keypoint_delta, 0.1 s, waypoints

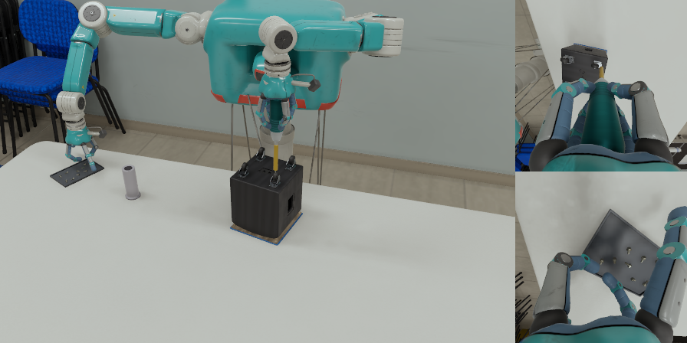R -601 908 1471, -1 100 0, -80 -1 -60, 11, tips 0 -12 111, 96 0 108, 0 12 111, -96 0 109. L 41 570 1087, 0 100 0, 45 0 -89, 27, tips 0 20 122, 20 0 122, 0 -20 123, -21 0 122. Base. Camera 1693, -1 55 84, 100 1 0

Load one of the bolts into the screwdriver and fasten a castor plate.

R499500500498500497506500503t500500500i500500500m500500500r500500500 L500507499493500513506500488t499469480i459504462m497539471r542504462 B499500500
